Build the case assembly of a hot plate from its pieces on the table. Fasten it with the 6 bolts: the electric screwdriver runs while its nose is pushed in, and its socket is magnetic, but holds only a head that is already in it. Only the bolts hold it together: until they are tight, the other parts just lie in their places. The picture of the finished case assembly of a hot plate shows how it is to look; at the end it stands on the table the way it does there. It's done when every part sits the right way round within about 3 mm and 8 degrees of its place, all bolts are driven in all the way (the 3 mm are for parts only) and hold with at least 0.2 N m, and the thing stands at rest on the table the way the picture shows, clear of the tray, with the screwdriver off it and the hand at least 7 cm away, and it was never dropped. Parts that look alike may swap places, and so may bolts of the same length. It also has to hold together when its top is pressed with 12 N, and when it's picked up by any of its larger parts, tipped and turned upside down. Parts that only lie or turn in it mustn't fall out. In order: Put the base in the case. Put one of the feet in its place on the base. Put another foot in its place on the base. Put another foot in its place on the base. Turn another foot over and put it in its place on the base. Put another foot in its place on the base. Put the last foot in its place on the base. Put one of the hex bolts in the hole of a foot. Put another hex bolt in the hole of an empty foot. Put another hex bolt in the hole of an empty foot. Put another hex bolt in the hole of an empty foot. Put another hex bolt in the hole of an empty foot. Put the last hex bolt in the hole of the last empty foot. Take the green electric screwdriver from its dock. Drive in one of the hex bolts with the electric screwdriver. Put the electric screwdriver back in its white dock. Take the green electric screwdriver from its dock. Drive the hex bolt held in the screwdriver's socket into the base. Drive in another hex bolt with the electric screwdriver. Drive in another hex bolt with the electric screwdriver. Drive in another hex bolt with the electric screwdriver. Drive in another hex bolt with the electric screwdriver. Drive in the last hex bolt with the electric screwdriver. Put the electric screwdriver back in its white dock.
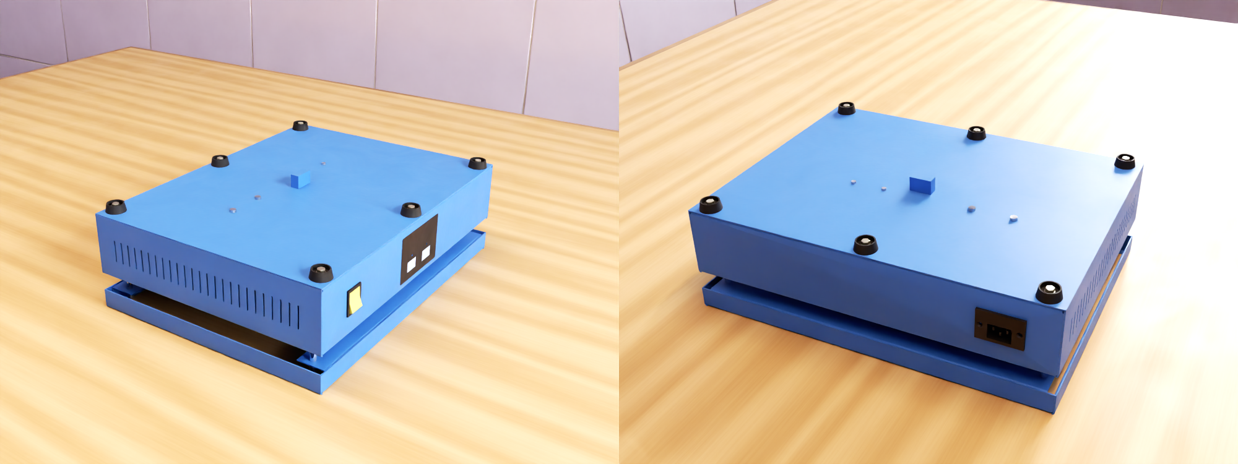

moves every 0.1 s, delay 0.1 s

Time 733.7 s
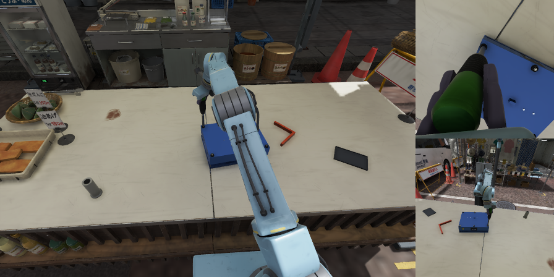C545 R500635443476595522566499575030e522578351

hold
hold
hold
hold
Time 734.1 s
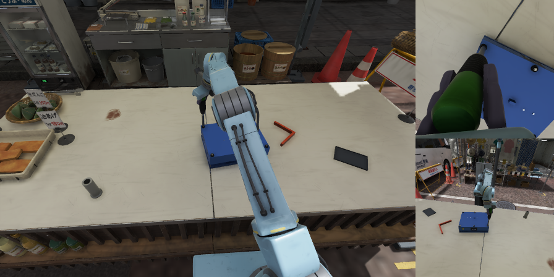C545 R500635444476595523566499575030e522578351

hold
hold
hold
hold
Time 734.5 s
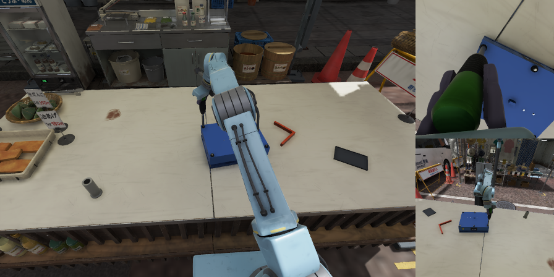C545 R500635444476594523566499575030e522577351

hold
hold
hold
hold
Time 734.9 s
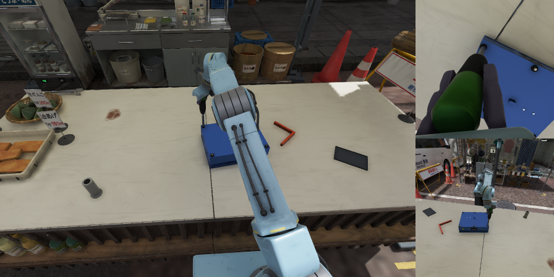C545 R500635443476595522566499575030e522578351

hold
hold
hold
hold
